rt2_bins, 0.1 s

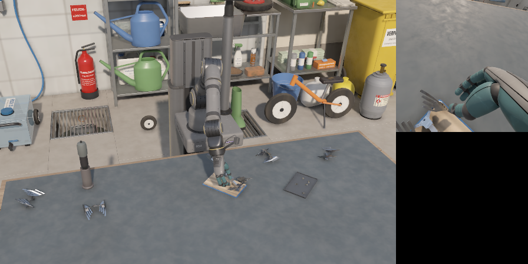R 573 -32 841, -4 50 -87, 76 -55 -35, 17, tips 13 24 105, 18 54 106, 3 54 105. Base. Camera 1788 -496 1843, -82 23 -52, 26 97 1

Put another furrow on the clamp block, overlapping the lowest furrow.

0 128 132 139 126 129 130 201 128 128 128 128 128 128 128 128 128 128 128 128
